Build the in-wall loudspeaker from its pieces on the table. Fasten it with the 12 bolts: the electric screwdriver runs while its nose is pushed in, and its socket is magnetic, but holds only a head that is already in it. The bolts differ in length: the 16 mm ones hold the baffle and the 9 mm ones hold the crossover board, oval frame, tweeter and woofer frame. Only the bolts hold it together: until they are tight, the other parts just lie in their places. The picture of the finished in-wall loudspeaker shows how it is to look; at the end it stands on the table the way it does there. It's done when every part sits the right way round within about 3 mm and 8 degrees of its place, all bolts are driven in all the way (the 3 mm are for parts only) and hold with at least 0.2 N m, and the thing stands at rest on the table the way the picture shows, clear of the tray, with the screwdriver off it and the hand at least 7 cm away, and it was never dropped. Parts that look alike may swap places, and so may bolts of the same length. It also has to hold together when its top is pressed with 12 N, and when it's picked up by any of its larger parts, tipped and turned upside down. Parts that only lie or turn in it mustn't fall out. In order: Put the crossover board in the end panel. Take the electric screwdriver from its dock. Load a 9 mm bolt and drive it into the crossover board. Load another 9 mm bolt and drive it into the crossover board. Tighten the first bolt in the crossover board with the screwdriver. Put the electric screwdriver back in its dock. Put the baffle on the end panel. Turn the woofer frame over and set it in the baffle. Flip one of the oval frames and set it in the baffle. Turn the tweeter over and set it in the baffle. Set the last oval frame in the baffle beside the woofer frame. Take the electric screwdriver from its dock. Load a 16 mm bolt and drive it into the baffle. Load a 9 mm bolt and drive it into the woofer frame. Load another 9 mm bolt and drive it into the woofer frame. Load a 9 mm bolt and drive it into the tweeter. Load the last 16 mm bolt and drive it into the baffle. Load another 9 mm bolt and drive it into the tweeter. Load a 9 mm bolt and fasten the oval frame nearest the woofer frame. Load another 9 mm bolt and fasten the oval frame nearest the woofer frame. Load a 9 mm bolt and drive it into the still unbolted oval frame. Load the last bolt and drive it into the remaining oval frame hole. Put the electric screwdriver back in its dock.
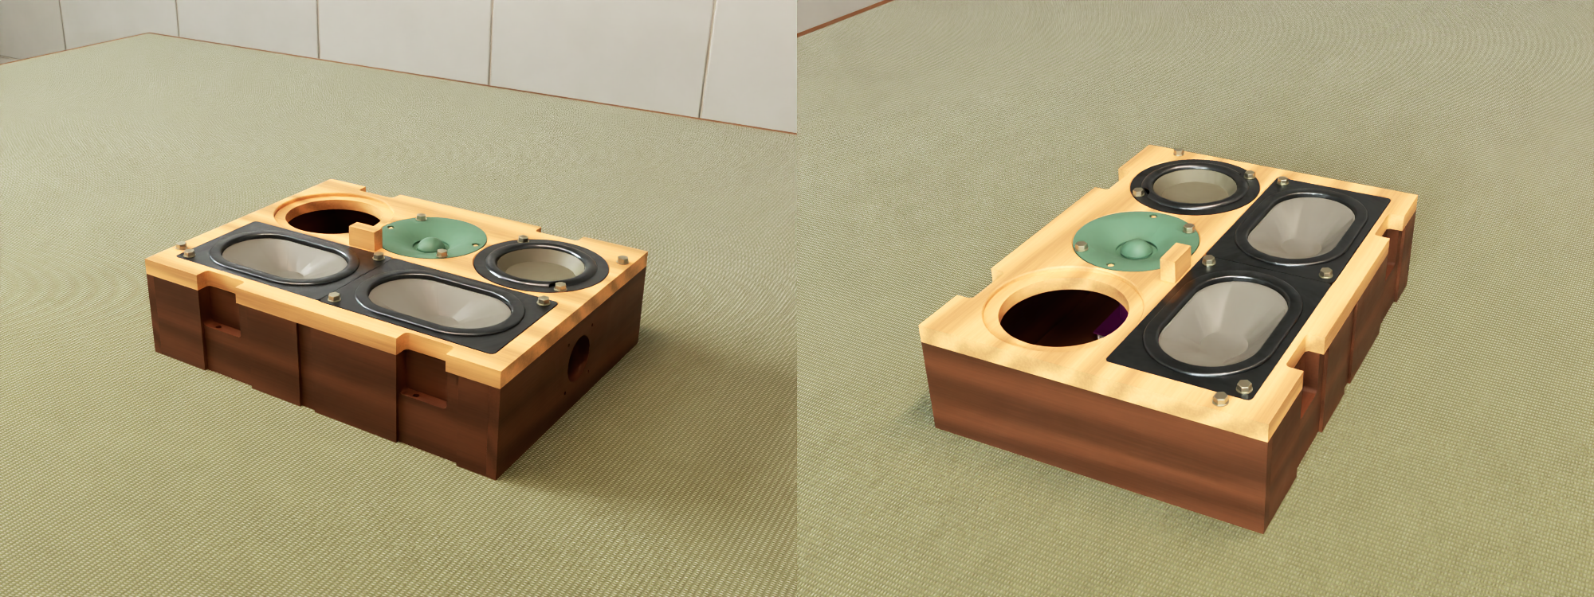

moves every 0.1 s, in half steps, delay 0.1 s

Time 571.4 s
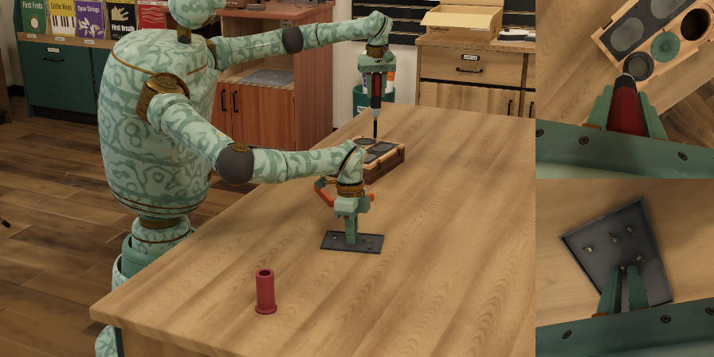C522 R545714662501600496540503592002e476648635 L574661814499600499400499496031e512622844

R499502502 L498502499
hold
hold
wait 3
L500500500
L500496500
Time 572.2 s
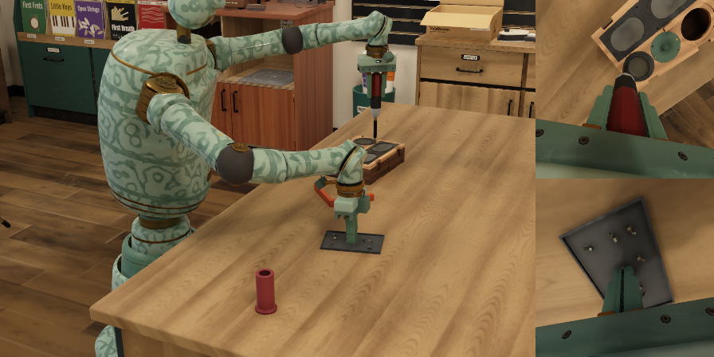C522 R545714662501600496540503592001e476648635 L574661814499600499400499496031e512622844

L498492499
hold
hold
L500498500
hold
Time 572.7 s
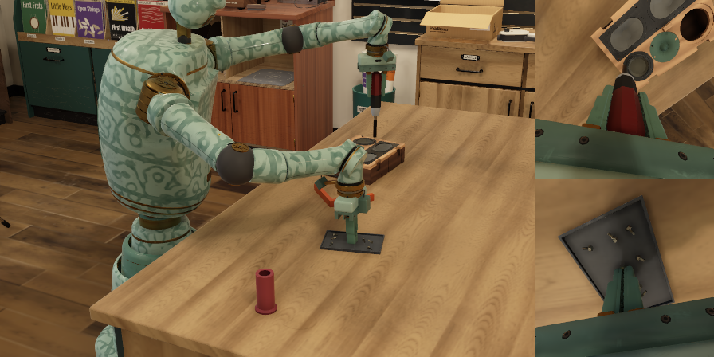C522 R545714662501600496540503592001e476648635 L574661814499600499400499496031e512622844

hold
L498498499
hold
L498500499
L498500499
L500502500
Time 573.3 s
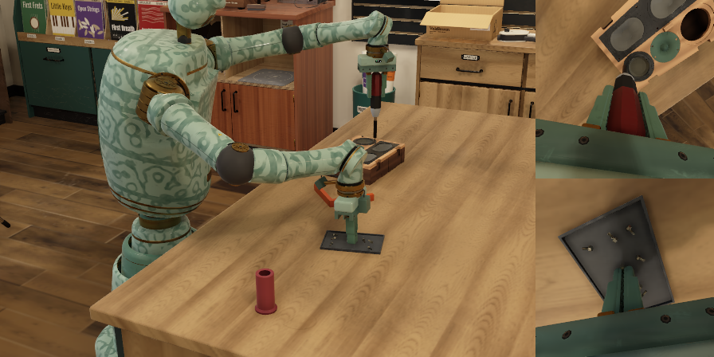C522 R545714662501600496540503592001e476648635 L574661814499600499400499496031e512622845

L500502500
hold
hold
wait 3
L500498500
L500494500
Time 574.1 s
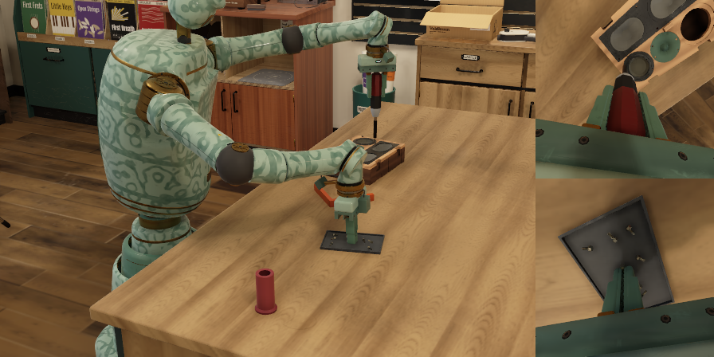C522 R545714662501600496540503592001e476648635 L574661814499600499400499496031e512622844

L500492500
hold
L498496499
hold
L498500499
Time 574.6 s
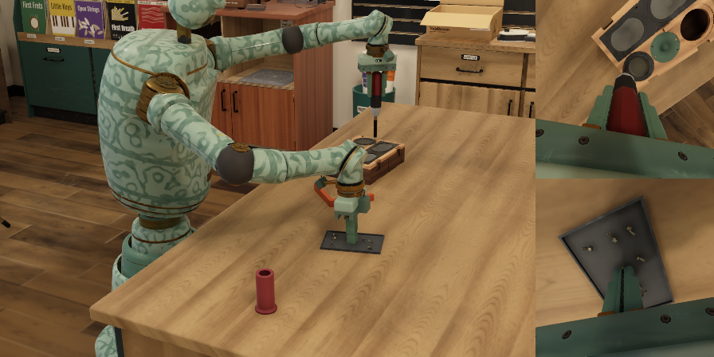C522 R545714662501600496540503592001e476648635 L574661814499600499400499496031e512622844

hold
hold
L500498500
hold
L498500499
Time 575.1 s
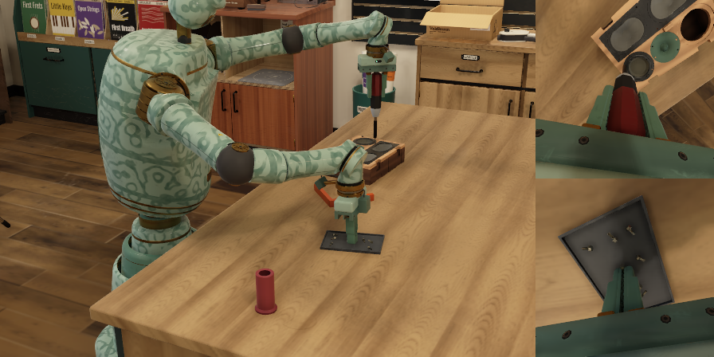C522 R545714662501600496540503592001e476648635 L574661814499600499400499496031e512622844

L497502501
hold
hold
L498496499502500501500
hold
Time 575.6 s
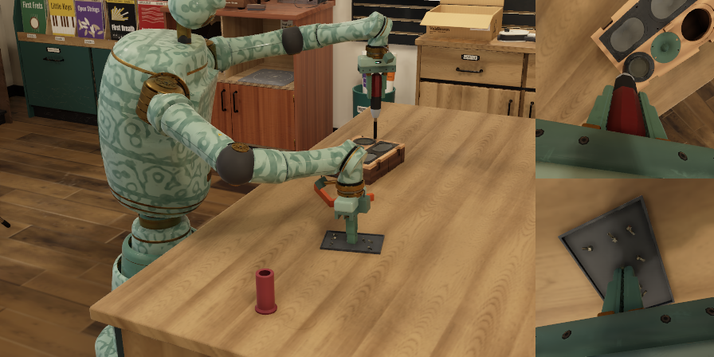C522 R545714662501600496540503592001e476648635 L574662814499600499400499496031e512623845

hold
hold
R498494499 L498498499
R498474499 L498504499
R499454504499496497500 L497508501
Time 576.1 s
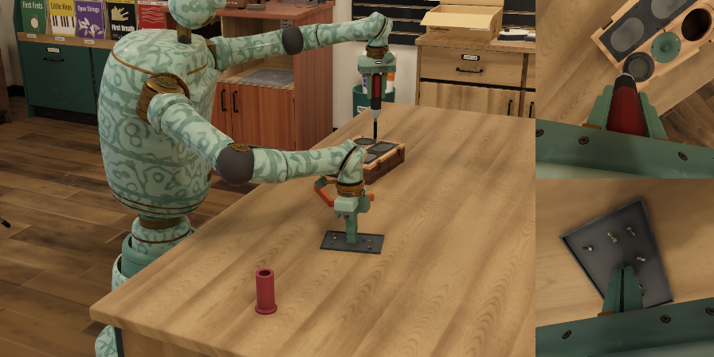C522 R545712662501600496540503592001e476647634 L574663814499600499400499496031e512623845

R498448512499488496500 L497510501
R499456521500474494500 L497514501
R503472537502450486500
R503486547502432480500 L499510502
R501490553501424477500
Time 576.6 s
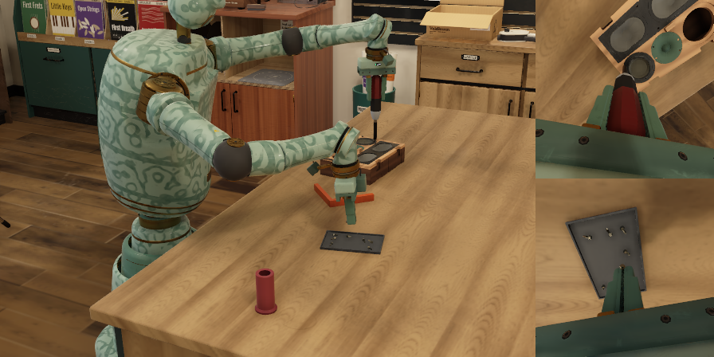C522 R546703669510599498512500599001e475644633 L574664814499600499400499496031e512624845

R501492555497424476500 L499510502
R501494555494426475500
R500494557490426472500
R500492557489428469500
R500492557487428468500e492510499
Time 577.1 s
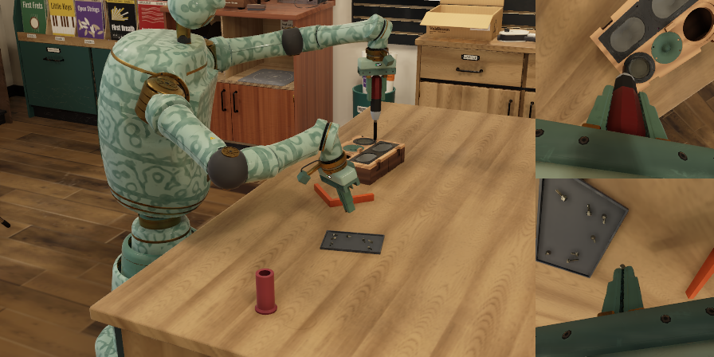C522 R547700687534594509441514580001e471650631 L574664814499600499400499496031e512624845

R502492558483430467500
R503490556480432464500 L497510501
R501490555478432463500
R501488555477432463500
R501490555473436461500
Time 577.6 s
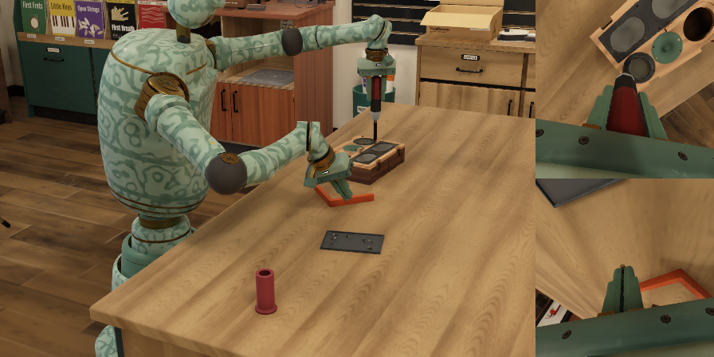C522 R546697704554582521416549525001e471653633 L574664814499600499400499496031e512624845

R501492555470440458500
R500490557470442458500
R498490556468444458500 L499510502
R499490554464446455500
R501490555461448451500
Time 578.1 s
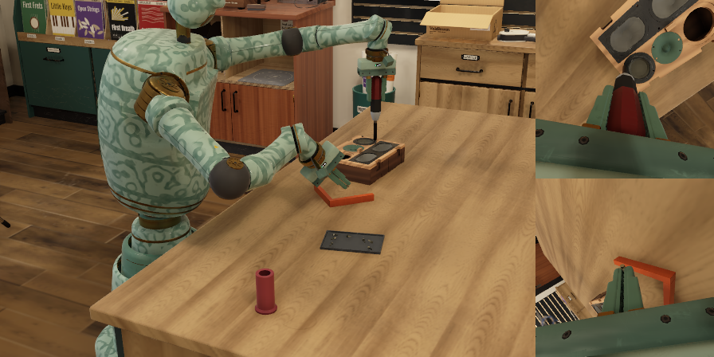C522 R545695720569565532445576465001e473657636 L574664814499600499400499496031e512624845

R501490555461450453500 L498510499
R498490556459454453500
R499488554458458450500
R499488554454460449500e523506525
R499488554454462449500
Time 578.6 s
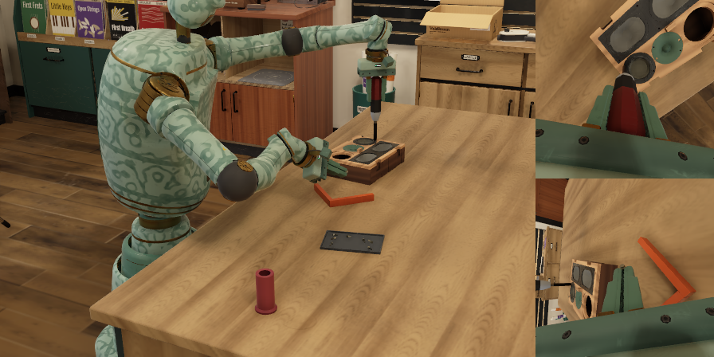C522 R544693735579545541504564423001e477660642 L574664814499600500400499496031e512624845

R499488552452464448500
R499488552451468446500
R498488550452474448500
R497488547455476451500
R498492537463480460500
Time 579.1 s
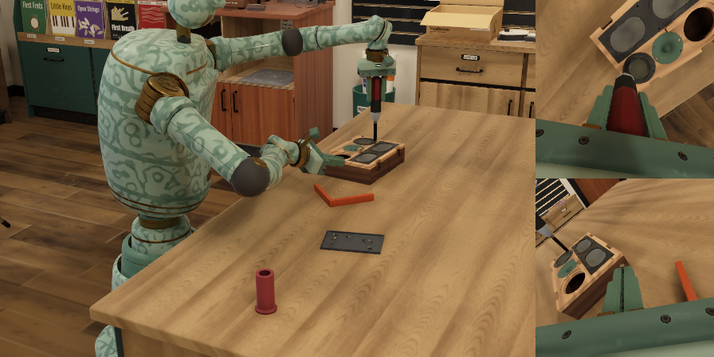C522 R544691747584526548547512412001e484661651 L574664814499600500400499496031e512624845

R499496521482490479500
R499498508496498494500
hold
hold
hold
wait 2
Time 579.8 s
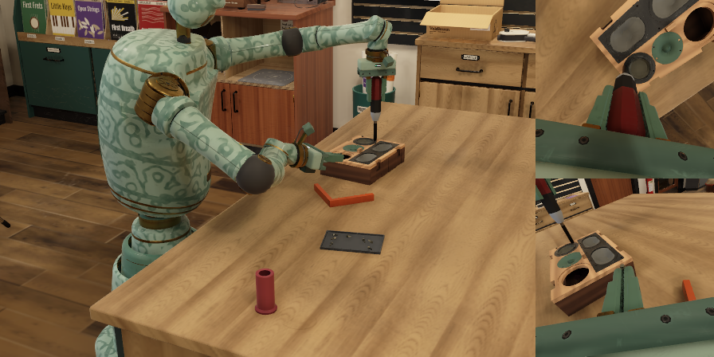C522 R544691750584522550551500414001e486661653 L574664814499600500400499496031e512624845

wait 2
L499506502
L499500502
L497494501
L498492499
L498486499
L498468499
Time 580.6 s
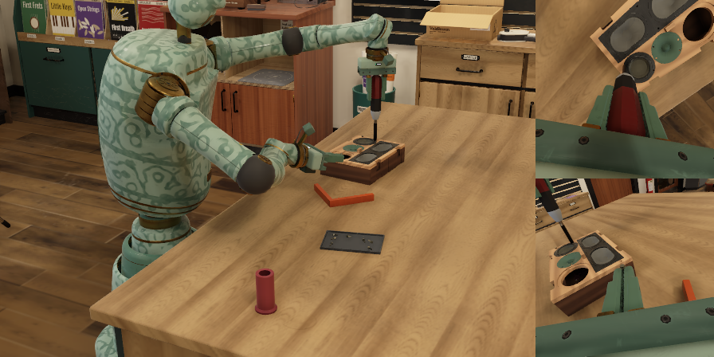C522 R544691750584522550551500414001e486661653 L574663814499600499400499496031e512623844

L493452489500498500500
L480456464500488500500
L470466439500478500500
L463474422500474500500
L457474412500470500500
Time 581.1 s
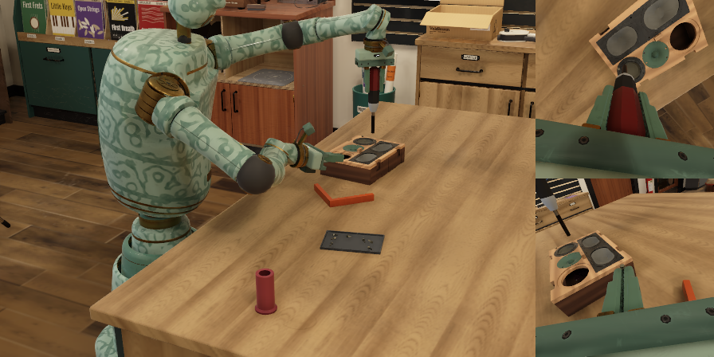C522 R544691750584522550551500414001e486661653 L570654805499600500401499485031e512616842

L456476412500470500500
L454478409500470500500
L456478412500470500500
L457478412497470501500
L458478410498470499500
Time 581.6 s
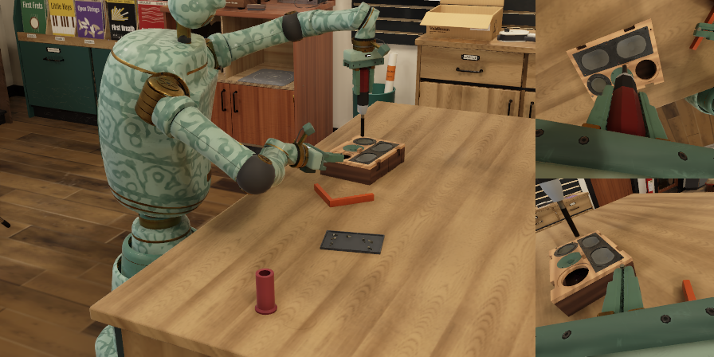C522 R544691750584522550551500414001e486661653 L560649783500600500408500461031e513609835

L458478410500470500500
L456480410500470500500
L457480412500470500500
L457480419500472500500
L463484429498476499500
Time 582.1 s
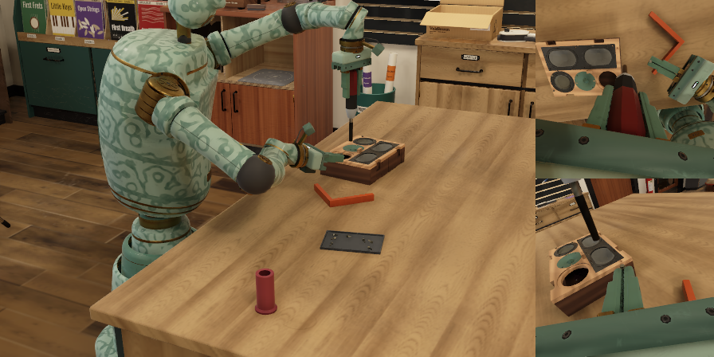C522 R544691750584522550551500414001e486661653 L549645759500600500423500436031e514600820

L474498451498484499500
L487508475500490500500
L494510492
L497504497
hold
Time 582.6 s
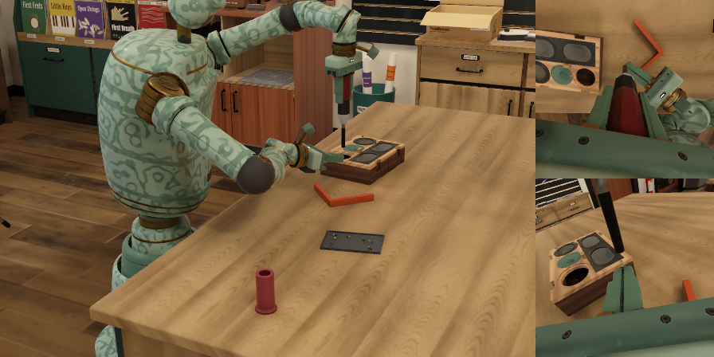C522 R544691750584522550551500414001e486661653 L543645747500600500432500426031e513598812

hold
hold
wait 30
L496502501
L491512501498500499500
L491516501
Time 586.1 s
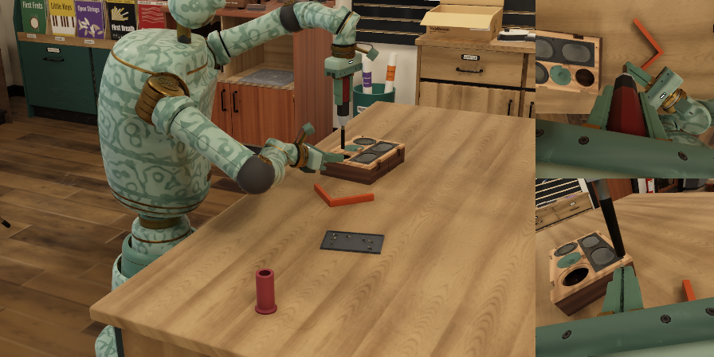C522 R544691750584522550551500414001e486661653 L542647747500600499432499426031e513599813

L495510503
L497504501
L498502499
hold
L500500500
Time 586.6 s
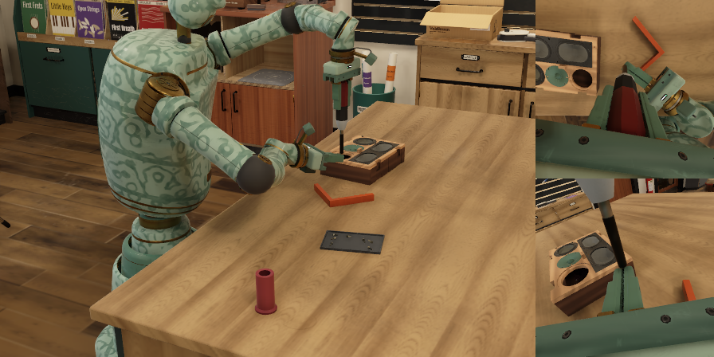C522 R544691750584522550551500414001e486661653 L542649747500600499432499426031e514600814

L499500502500506500500
L497498501500514500500
L498498499500528500500
L499500497500544500500
R498496499 L500500500500556500500
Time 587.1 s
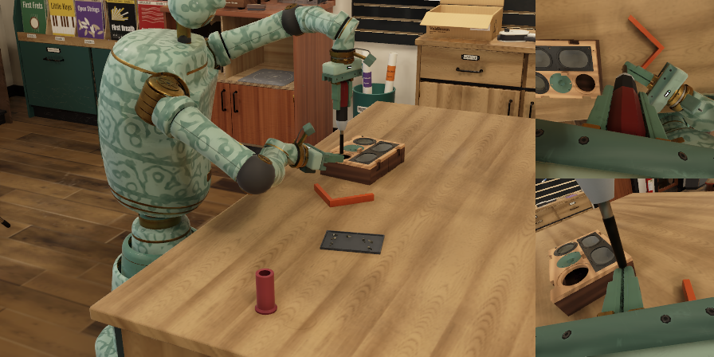C522 R544691750584523550551500414001e486661653 L542649747499600499419499442031e515602814

L499500502500558500500
L497500503500558500500
L494500500501558498500
L494500498501556498500
L497500497500558500500
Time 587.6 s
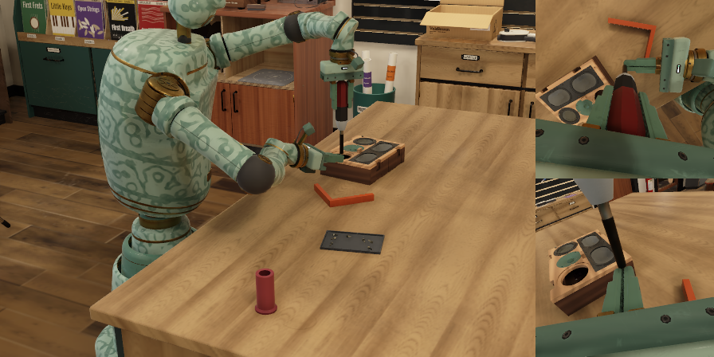C522 R544691750584523550551500414001e486661653 L542649748500600500400500493031e516607814

L498500499499558502500
L500500500499558502500
L499500502500558500500
L497500501498556499500
L497500503498558499500
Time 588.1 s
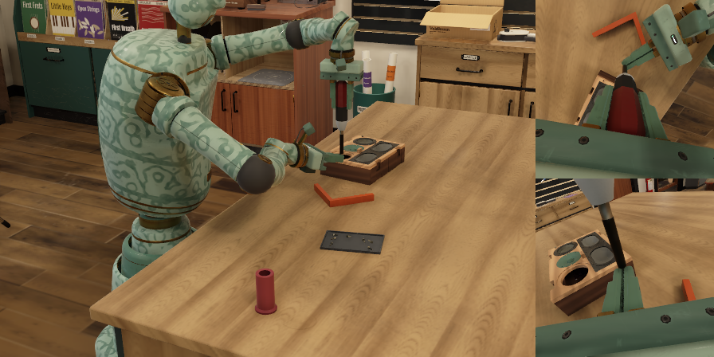C522 R544691750584522550551500414001e486661653 L542650749499600500411499546031e517613813

L496498501500558500500
L496498499500558500500e504528493
L496498499500556500500
L498498499499556502500
L499498502499558502500e501508498
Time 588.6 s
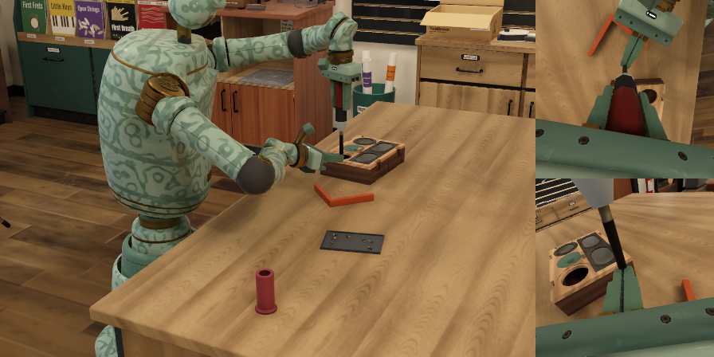C522 R544691750584522550551500414001e486661653 L543650750500600501443499582031e518619812

L497496501500546500500
L498494499500522500500
hold
hold
hold
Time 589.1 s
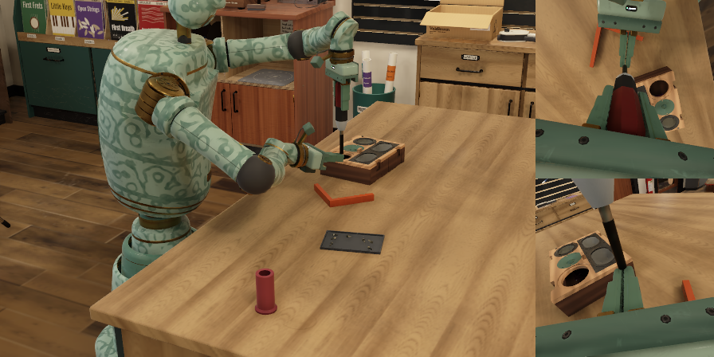C522 R544691750584522550551500414001e486661653 L543650750499600501466499594031e518620812

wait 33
R499500502500500500514
R499500502500500500508
hold
R498498499
L497496501
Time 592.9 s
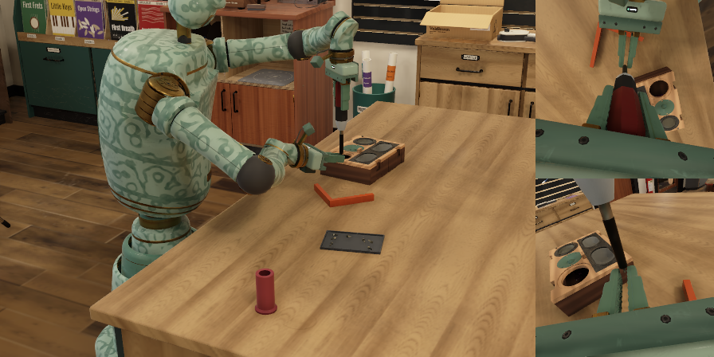C522 R544691750584522550551500414009e486661653 L543649750499600501466499594031e518620812

R494498498 L500486506500496500500
R491496495 L501474515500490500500
R484494492e499492491 L510478541500476500500
R478492491 L517494571500460500500
R478492491 L523506590500448500500
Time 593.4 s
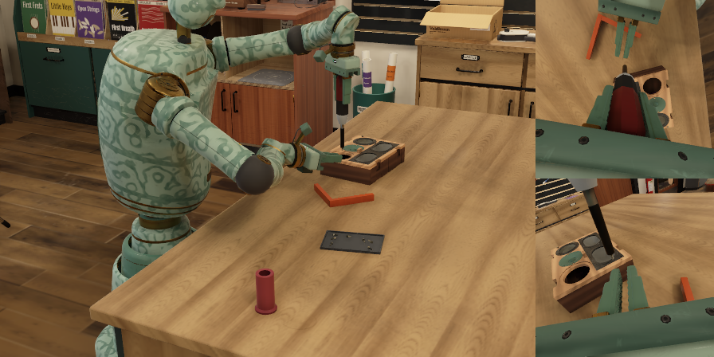C522 R541690749584522550551500414009e485661651 L545646756499600500454499589031e518617816

R480494489500500500503 L524510594500444500500
R489498475504504512503 L524510592500444500500
R504504457512510527488 L524510592502444501500
R513508435519516544500 L524510592502444501500
R519514411524520561500 L524508594500444500500
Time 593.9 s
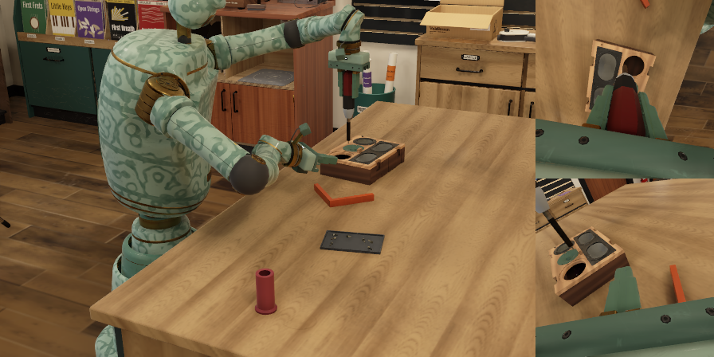C522 R539691741582531547546512412000e482659646 L551650781499600500416499554031e514616836

R521514399525528570500 L524506594500444500500
R522514396525536570500 L524508594502444501500
R522514396522540568500 L523510590500448500500
R520512395519542570500 L520514580500454500500
R518510394515548568500 L512522554500468500500
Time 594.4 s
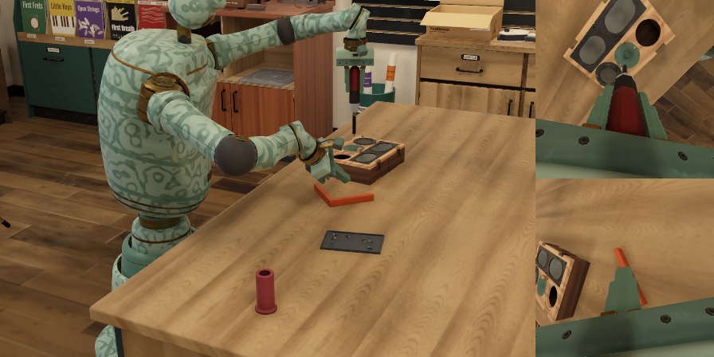C522 R545694712561571535492549413000e475638631 L557654807499600499400499502031e506616853

R519508391508554564500 L505528523
R521510393503554560500e518456510 L499522502
R519512392499556561500 L498510499
R516508394493560559500
R514508393488562555500
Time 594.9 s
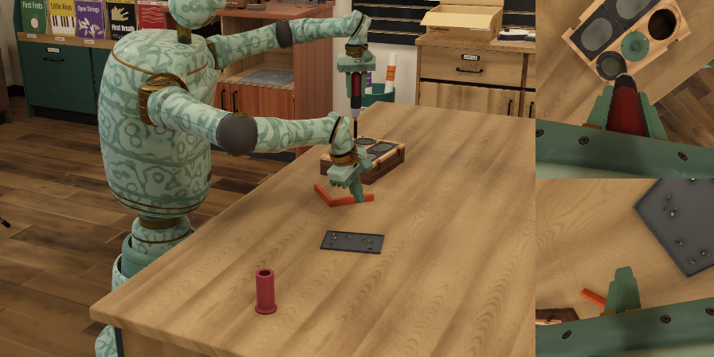C522 R551696687530594518433534434000e478629632 L558659810499600499400499496031e505619855

R511518409487554544500
R507536433489540534500
R504544461491522520500
R501544484
R497532495497500501500
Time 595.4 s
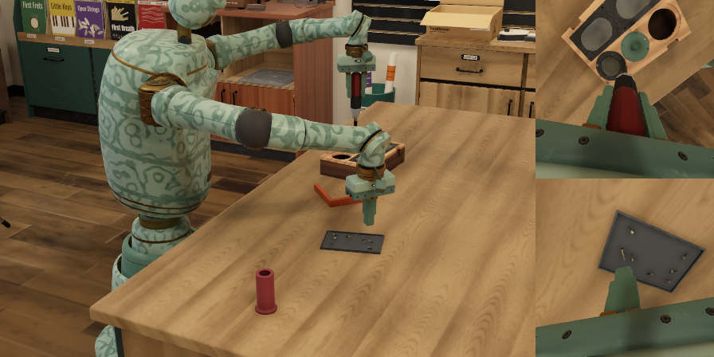C522 R554705669503600504407504463000e487630642 L558659810499600499400499496031e505620855

R496516499 L498496499
hold
hold
hold
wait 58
R499504496498502499500 L496498505
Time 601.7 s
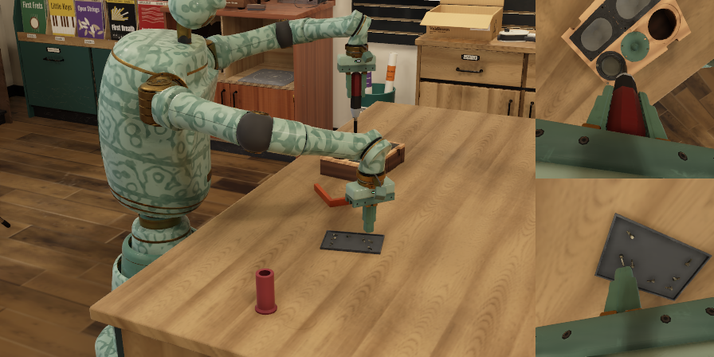C522 R554707669503600504407504463000e488632642 L558659810499600499400499496031e506620855

R502510486494504498500 L494500511
R504514482492504497500 L496500511
R504514482494504498500 L497500508
R502514488497502497500 L497500503
R499512496e501498503 L498500499
